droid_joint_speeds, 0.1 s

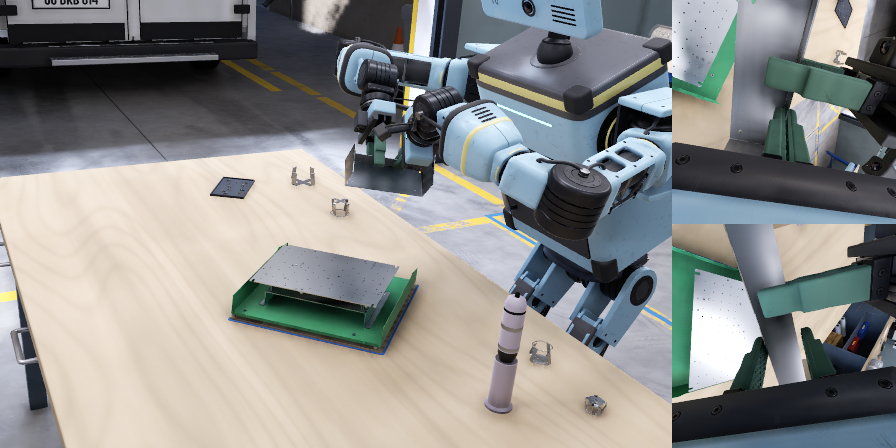R joints 117 53 -86 128 -96 50 -86, 455 -79 1056, 32 63 -70, 12 71 69, 39. L joints 108 25 -74 111 102 -62 61, 404 -67 1062, -12 -69 -72, -32 -66 68, 0. Torso joints 428. Base. Camera 1233 1178 1546, -45 -81 -39, -89 46 6

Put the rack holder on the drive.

[0.00, 0.00, 0.00, 0.00, 0.00, 0.00, 0.00, 0.59, 0.00, 0.00, 0.00, 0.00, 0.00, 0.00, 0.00, 1.00, 0.000, 0.000, 0.000, 0.00]
